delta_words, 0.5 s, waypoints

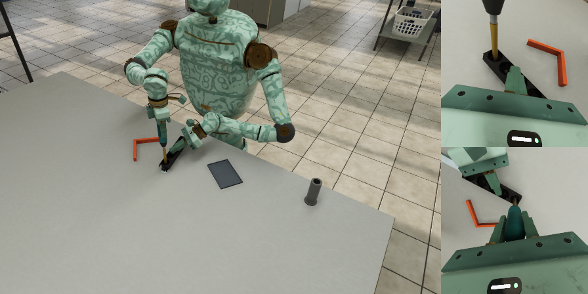R -200 677 913, 1 100 0, 38 0 -92, 32. L -178 816 973, -81 49 -31, -36 0 93, 0. Base. Camera 866, 2 63 77, 100 -3 0

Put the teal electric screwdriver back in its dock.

R right 5 up 63 away 20 cw 6 close 10 L right 4 up 6 tipaway 0 B500500500
